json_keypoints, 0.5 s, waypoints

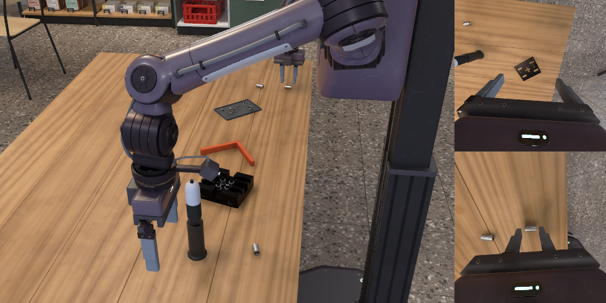R 239 -678 39, 0 0 -100, -99 12 0, 36. L 376 558 302, 0 0 -100, 0 100 0, 110. Base. Camera 144 1197 896, 15 -83 -53, -99 -16 -3
{"right": {"points": [238.8, -678.0, 158.5, 266.4, -681.6, 38.5, 211.0, -674.7, 38.6]}, "left": {"points": [376.1, 558.2, 421.9, 376.2, 623.0, 301.9, 376.1, 493.0, 302.0]}, "base": [0.0, 0.0, 0.000]}

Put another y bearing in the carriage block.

{"right": {"points": [238.3, -677.1, 143.9, 265.9, -681.0, 23.9, 210.9, -673.5, 23.9]}, "left": {"points": [376.3, 558.5, 421.9, 376.3, 623.0, 301.7, 376.2, 493.0, 302.2]}}
